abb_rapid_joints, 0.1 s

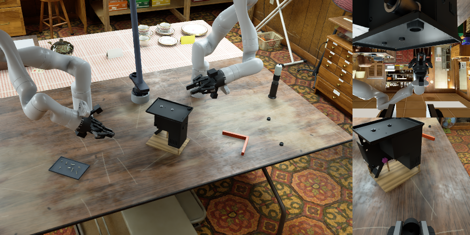R joints -65 58 -65 98 -2 61 101, 470 -316 198, 0 80 -60, 100 -1 -1, 18. L joints -17 33 -8 120 -74 80 153, 423 94 295, 0 -98 -20, 100 0 0, 34. Camera 1738 -632 1211, -73 36 -58, 41 91 5
T_ROB_R: MoveAbsJ [-65.2,57.8,-64.6,98.2,-2.1,61.2,100.9], vmax, fine, tool0;
T_ROB_R: g_MoveTo 18.4;
T_ROB_L: MoveAbsJ [-16.5,33.4,-8.2,120.3,-73.8,80.0,152.7], vmax, fine, tool0;
T_ROB_L: g_MoveTo 34.2;

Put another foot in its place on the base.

T_ROB_R: MoveAbsJ [-65.4,60.4,-68.4,103.5,-6.9,56.1,101.4], vmax, fine, tool0;
T_ROB_R: g_MoveTo 0.0;
T_ROB_L: MoveAbsJ [-16.0,39.2,-11.3,122.6,-79.8,81.6,160.1], vmax, fine, tool0;
